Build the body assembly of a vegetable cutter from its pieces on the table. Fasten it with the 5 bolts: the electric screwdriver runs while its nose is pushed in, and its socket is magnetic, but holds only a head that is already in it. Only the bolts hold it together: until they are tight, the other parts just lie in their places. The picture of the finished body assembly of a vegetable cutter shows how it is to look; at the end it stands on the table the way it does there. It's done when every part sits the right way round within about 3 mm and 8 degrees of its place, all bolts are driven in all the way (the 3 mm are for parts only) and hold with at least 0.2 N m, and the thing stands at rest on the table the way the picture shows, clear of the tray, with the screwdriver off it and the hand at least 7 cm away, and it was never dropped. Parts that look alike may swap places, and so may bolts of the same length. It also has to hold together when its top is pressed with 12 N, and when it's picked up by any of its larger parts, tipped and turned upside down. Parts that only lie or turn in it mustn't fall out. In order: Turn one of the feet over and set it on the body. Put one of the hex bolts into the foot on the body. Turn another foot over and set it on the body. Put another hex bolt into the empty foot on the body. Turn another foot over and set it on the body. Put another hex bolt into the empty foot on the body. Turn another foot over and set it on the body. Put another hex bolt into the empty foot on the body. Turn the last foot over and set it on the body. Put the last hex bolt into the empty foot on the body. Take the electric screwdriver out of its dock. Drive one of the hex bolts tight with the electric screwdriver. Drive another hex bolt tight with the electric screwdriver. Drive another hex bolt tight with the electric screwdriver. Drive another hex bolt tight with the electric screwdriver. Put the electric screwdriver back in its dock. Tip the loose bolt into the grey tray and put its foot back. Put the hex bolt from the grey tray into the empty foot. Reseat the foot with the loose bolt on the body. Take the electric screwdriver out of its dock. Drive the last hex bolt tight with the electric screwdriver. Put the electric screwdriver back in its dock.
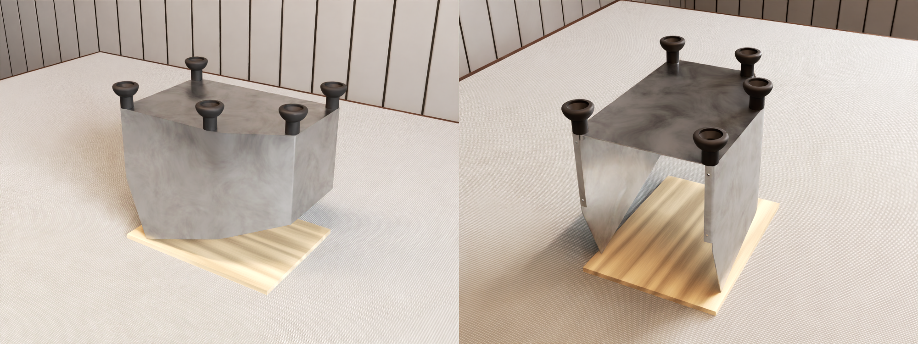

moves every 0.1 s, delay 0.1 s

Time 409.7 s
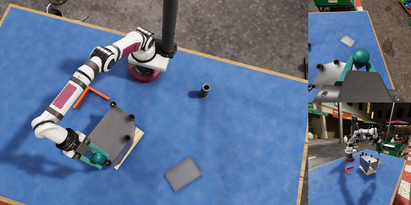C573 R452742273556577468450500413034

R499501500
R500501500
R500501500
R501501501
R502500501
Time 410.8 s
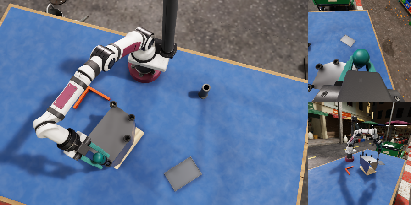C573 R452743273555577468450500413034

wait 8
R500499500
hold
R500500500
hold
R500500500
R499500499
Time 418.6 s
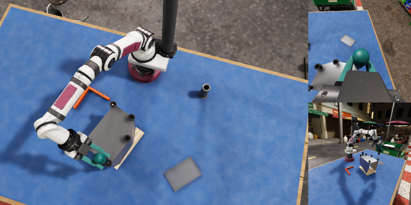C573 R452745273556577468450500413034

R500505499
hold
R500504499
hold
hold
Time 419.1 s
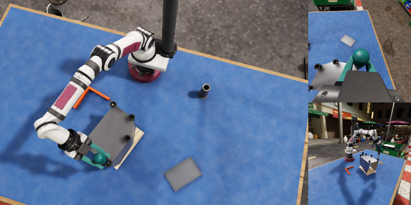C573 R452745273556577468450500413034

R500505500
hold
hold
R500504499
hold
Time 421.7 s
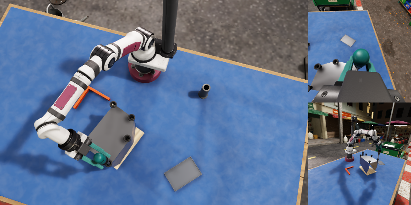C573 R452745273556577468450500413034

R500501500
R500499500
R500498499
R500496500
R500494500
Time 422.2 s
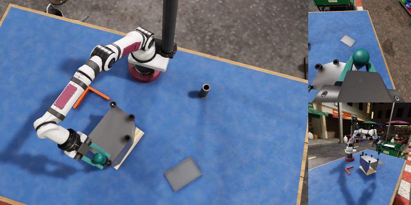C573 R452744273556577468450500413034

R499488501
R497484501
R493483504
R489483507500501500500
R481486513500502500500
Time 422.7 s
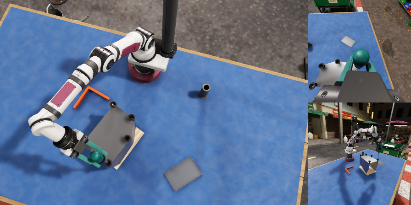C573 R450738274555577468450500414034

R473490519500502500500
R466494524500503500500
R463498527500503500500
R465501526500503500500
R469502523500503501500
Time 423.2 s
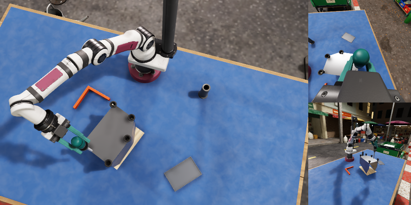C573 R434734286554577465445500416034

R477502517
R486502510501501500500
R493502505
R497501502
hold
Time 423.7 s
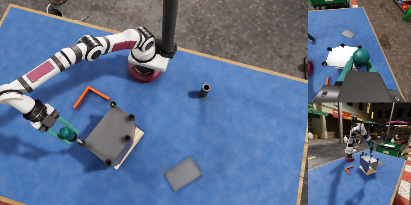C573 R425735293552577464443500418034

hold
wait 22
R499501501
R498505501
R498508501
R499508501
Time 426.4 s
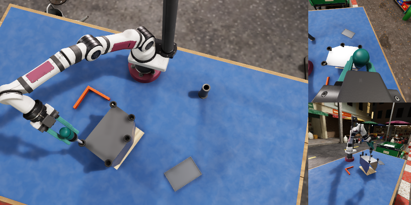C573 R425736293552577464443500418034

R500507500
R500506500
R500504501
R500503501
R500502500
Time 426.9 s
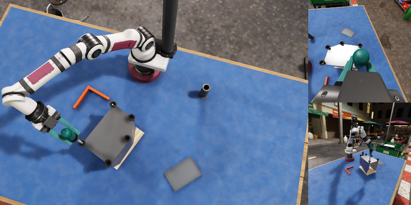C573 R425741293552577464443500418034

hold
hold
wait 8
R500500500
hold
R499501500
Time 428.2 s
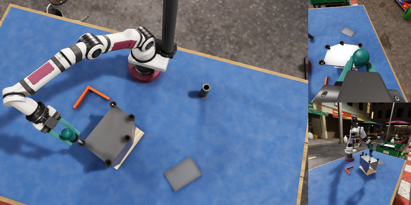C573 R425741293552577464443500418034

R499501500
R500501500
R500501501
R500501501
hold
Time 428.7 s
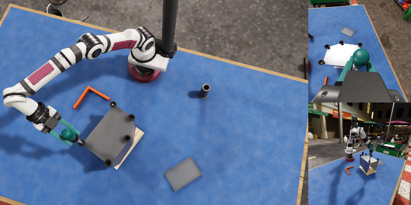C573 R425742293552577464443500418034

R501501500
hold
hold
hold
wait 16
R500502500
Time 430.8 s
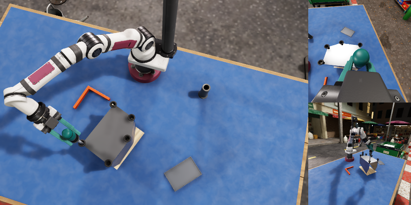C573 R425743293552577463443500418034

hold
R501502501
R501503501
hold
hold
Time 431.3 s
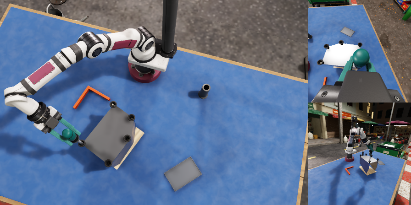C573 R425743293552577463443499418034

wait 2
R501501500
R501500500
R501500500
R500500500
hold
R501500501
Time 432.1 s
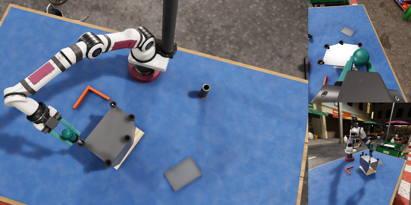C573 R425743293552577463443499418034

hold
hold
hold
hold
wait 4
R500501500
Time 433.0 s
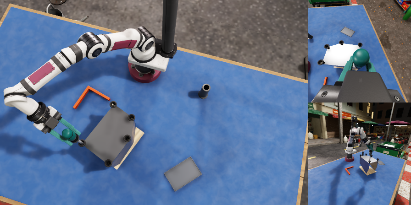C573 R425743293552577463443499418034

R500502500
R500503501
hold
R500502501
hold
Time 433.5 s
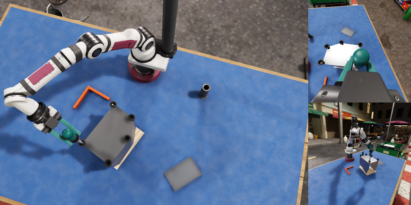C573 R425743293553577464443500418034

R500502500
R500503500
hold
hold
hold
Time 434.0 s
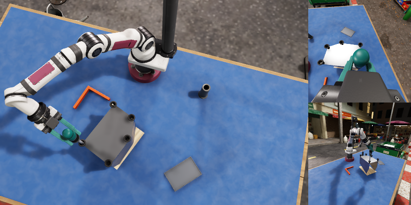C573 R425744293553577463443500418034

R500503500
hold
hold
hold
R500503500
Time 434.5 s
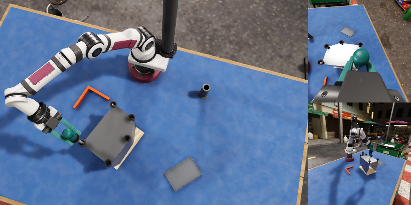C573 R425744293552577463443500418034

hold
hold
hold
hold
hold
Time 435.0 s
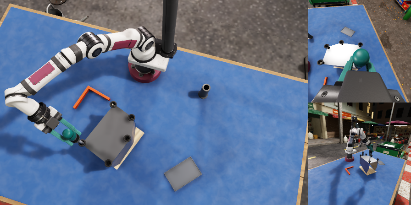C573 R425744293552577463443500418034

hold
R499503500
hold
R500503500
R500504500
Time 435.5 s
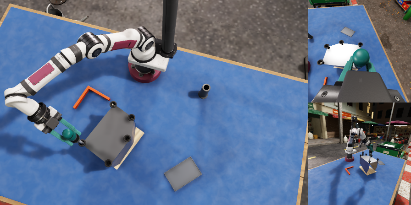C573 R425744293553577464443500418034

hold
hold
R500504500
hold
hold
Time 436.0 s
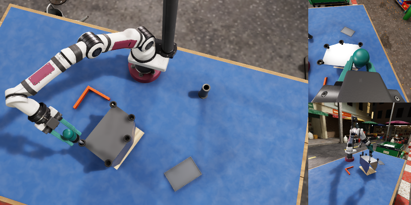C573 R425745293552577463443500418034

R499504500
hold
hold
R500504500
hold
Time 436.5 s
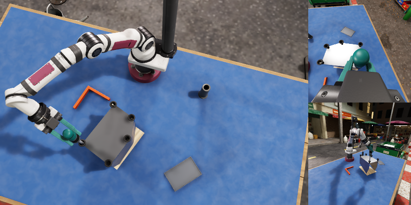C573 R425745293553577463443500418034

hold
hold
hold
hold
hold
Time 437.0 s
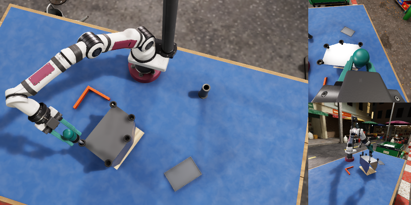C573 R425745293553577463443500418034

R500504500
hold
hold
hold
R500504500
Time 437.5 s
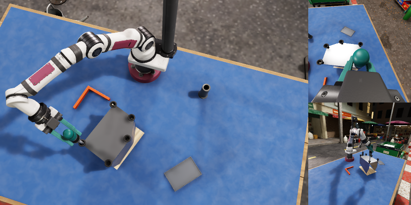C573 R425745293553577463443500418034

hold
hold
R499504500
hold
R500504500
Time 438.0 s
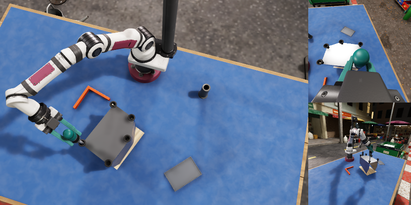C573 R425745293553577463443500418034

hold
hold
hold
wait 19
R499503500
R499502500
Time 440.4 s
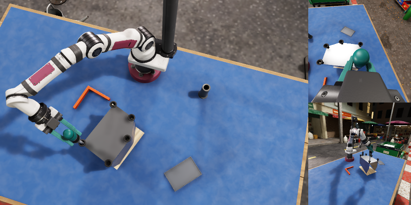C573 R425745293553577463443500418034

R500500500
R500498500
R500497501
R500495501
R500491501
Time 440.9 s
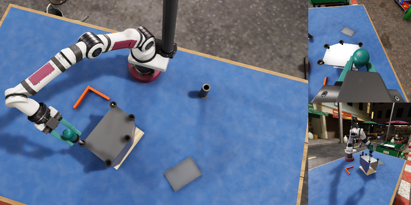C573 R425744293553577463443500418034

R501485502
R502483503
R507483510
R513484518
R520488527500500500500
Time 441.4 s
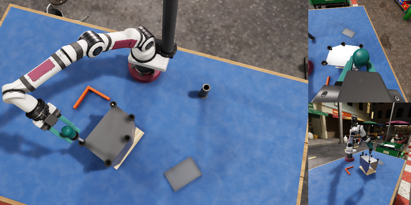C573 R426738295552577464443500418034

R525493535
R528496541
R530498544
R530499545
R529500543
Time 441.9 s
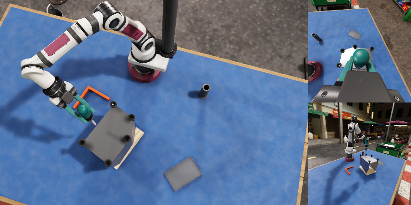C573 R440734314551577462442499419034

R527501538
R523501532501500500500
R517501523
R511501515
R506501508
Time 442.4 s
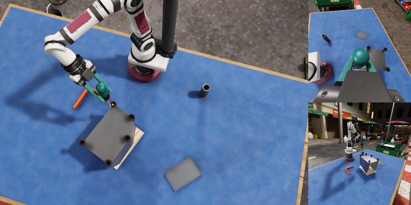C573 R453735332551577462441499419034

hold
hold
hold
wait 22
R500503500
R500507500
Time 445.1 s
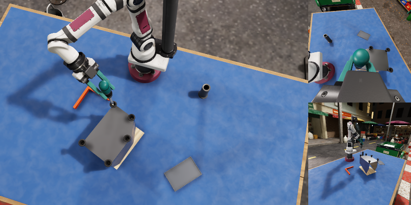C573 R455736334551577463442500419034

R500508501
R500507501
R500506500
R500505500
R500504500
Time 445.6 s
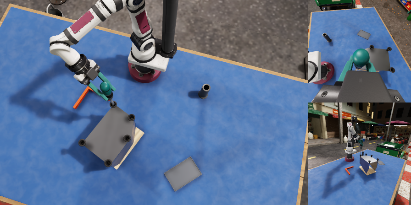C573 R455740334551577463442500419034

R500502500
R500502500
hold
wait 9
R501498500
R500497500
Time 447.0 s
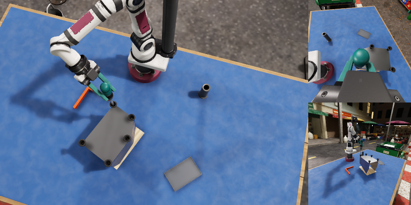C573 R455741334551578463442500419034

R498497500
R497498501
R498500501
R499501501
R500502500
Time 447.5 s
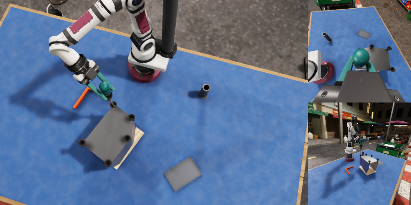C573 R454740334551577463442500419034

R500501500
R500501500
hold
R500501500
R501501500
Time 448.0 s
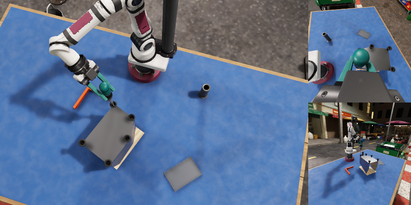C573 R454741334552577463442500419034

hold
R502501499
R502500499
R502500499
R502500499
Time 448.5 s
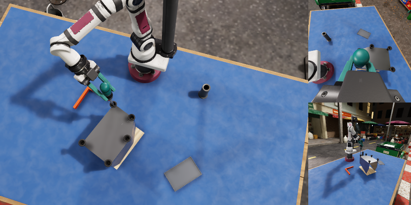C573 R455741334551578463442499419034

R503500499
hold
R502501499
hold
hold
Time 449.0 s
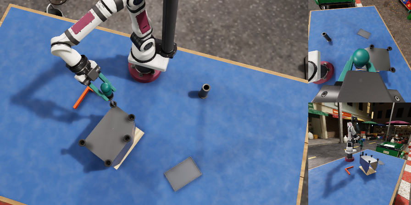C573 R455741334551578463442499419034

hold
hold
hold
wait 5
R501501500
R501502500
